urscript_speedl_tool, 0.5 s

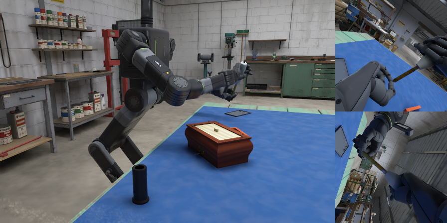R 430 132 1331, 95 11 28, -24 -29 92, 0, tips 17 67 115, 21 78 126, 4 42 122, -12 59 120, -28 65 109. L 358 258 1385, 20 31 -93, -98 0 -21, 0, tips 18 -41 106, 19 -53 107, 6 -45 63, -10 -43 56, -22 -42 51. Base. Camera 401, 0 24 97, 100 1 0

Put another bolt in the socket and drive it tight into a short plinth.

speedl(in_tool([0.000, 0.000, 0.001, 0.00, 0.00, 0.00]), a=5) # right
rq_move(255) # right
set_thumb([0.000, 0.000, 0.000]) # right
set_index([0.000, 0.000, 0.000]) # right
set_middle([0.000, 0.000, 0.000]) # right
set_ring([0.000, 0.000, 0.000]) # right
set_little([0.000, 0.000, 0.000]) # right
speedl(in_tool([-0.001, 0.009, 0.003, 0.00, 0.00, 0.00]), a=5) # left
rq_move(254) # left
set_thumb([0.000, 0.000, 0.000]) # left
set_index([0.000, 0.000, 0.000]) # left
set_middle([0.000, 0.000, 0.000]) # left
set_ring([0.000, 0.000, 0.000]) # left
set_little([0.000, 0.000, 0.000]) # left
set_base([0.000, 0.000, 0.000])
